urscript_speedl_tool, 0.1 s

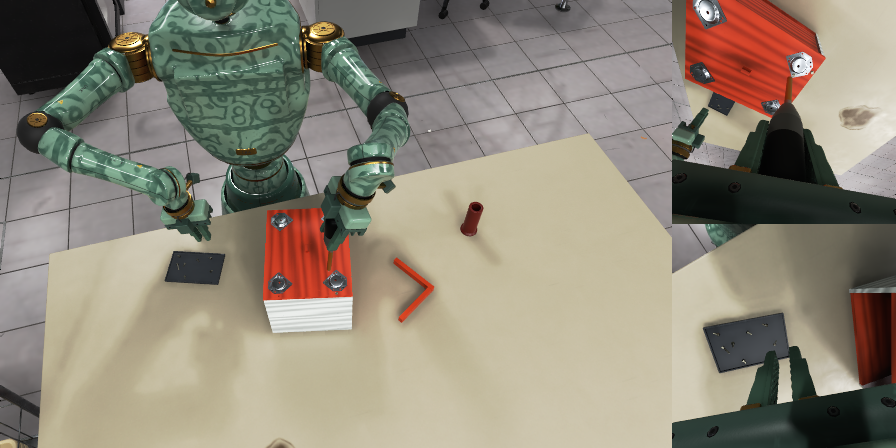R -359 1082 733, 18 98 1, 98 -18 0, 14. L -26 851 573, -36 93 -9, 32 3 -95, 36. Base. Camera 1219, -1 82 58, 100 2 0

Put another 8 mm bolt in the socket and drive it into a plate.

speedl(in_tool([0.019, -0.090, 0.104, 0.37, 0.08, -1.47]), a=5) # right
rq_move(222) # right
speedl(in_tool([0.040, 0.064, 0.043, -0.04, 0.19, -0.03]), a=5) # left
rq_move(194) # left
set_base([0.000, 0.000, 0.00])
